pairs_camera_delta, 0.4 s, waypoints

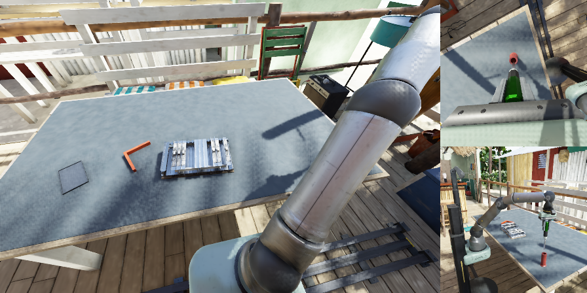R 537 -161 580, 0 66 75, -12 74 -66, 27. Base. Camera 630, 0 -67 -74

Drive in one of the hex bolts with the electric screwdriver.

position x=-143 y=+0 z=-16 rotation rx=+0.0 ry=+0.1 rz=+0.0 grip=-27
